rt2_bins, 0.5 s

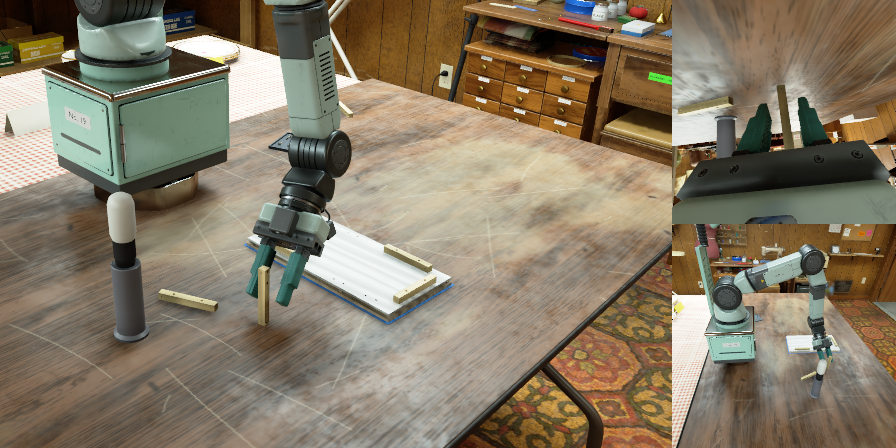R 472 -142 44, 21 -67 -71, 96 29 0, 36. Camera 1155 -823 655, -57 68 -46, 75 66 5

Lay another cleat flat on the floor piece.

0 125 125 128 127 128 197 156
